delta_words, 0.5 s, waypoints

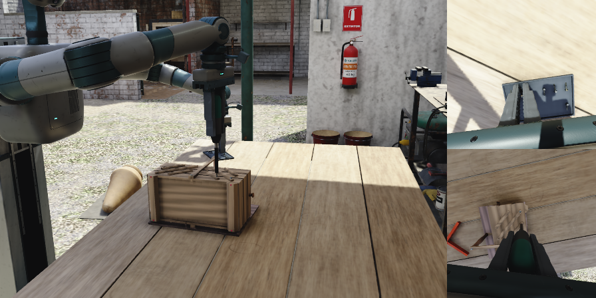R -26 276 1200, 0 100 0, -55 0 -83, 32. L -16 554 2007, 0 100 0, 36 0 -93, 7. Base. Camera 1329, 0 26 96, 100 2 0

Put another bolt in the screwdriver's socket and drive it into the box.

R down 7 tipaway 0 close 10 L left 1 tipaway 0 open 1 B500500500
